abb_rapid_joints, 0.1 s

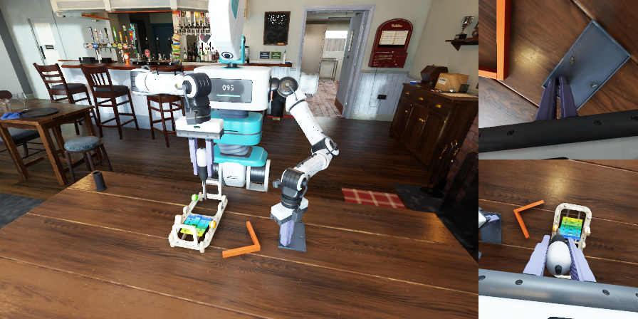R joints 100 5 -92 67 100 -93 62, 510 10 292, -1 0 -100, 0 -100 0, 34. L joints 32 37 -38 88 47 -94 74, 471 290 15, 0 0 -100, -72 70 0, 7. Torso joints 409. Base. Camera 1101 245 644, -88 -18 -45, -20 98 1
T_ROB_R: MoveAbsJ [100.5,4.9,-91.5,67.1,100.2,-93.5,62.5], vmax, fine, tool0;
T_ROB_R: g_MoveTo 34.2;
T_ROB_L: MoveAbsJ [31.8,36.9,-37.8,87.7,46.7,-94.3,73.7], vmax, fine, tool0;
T_ROB_L: g_MoveTo 6.6;
Set_torso [408.5];
Set_base [0.0,0.0,0.0];

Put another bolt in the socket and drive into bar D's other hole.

T_ROB_R: MoveAbsJ [100.6,4.9,-91.5,67.1,100.2,-93.5,62.5], vmax, fine, tool0;
T_ROB_R: g_MoveTo 24.4;
T_ROB_L: g_MoveTo 3.5;
